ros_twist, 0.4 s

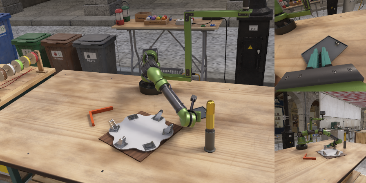R 256 302 23, -90 -13 -43, -15 99 0, 14. Camera 1436 589 783, -80 -39 -45, -39 92 -10

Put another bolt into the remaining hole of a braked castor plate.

twist: {linear: {x: -0.001, y: -0.001, z: -0.003}, angular: {x: 0.00, y: 0.00, z: 0.02}}
gripper: {position: 0.014}
